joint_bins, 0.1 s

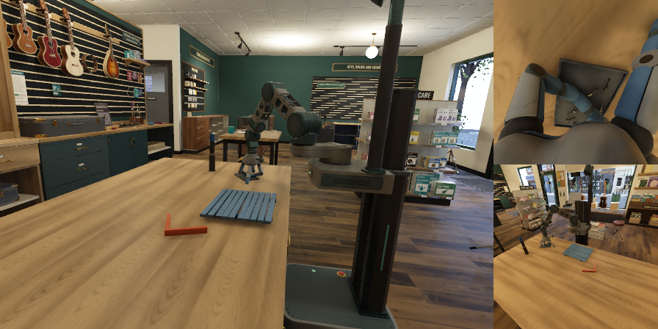R joints -20 69 50 101 -1 30 -48, 476 -238 -12, 1 0 -100, 100 -1 1, 0, tips 0 -7 127, 129 0 133, 0 7 126, -130 0 132. Torso joints 586. Base. Camera 289 1224 398, 14 -97 -21, -99 -15 4

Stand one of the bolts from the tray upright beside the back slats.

128 128 125 129 128 129 128 0 128 128 128 128 128 128 128 129 128 128 128 128 128 128 128 128
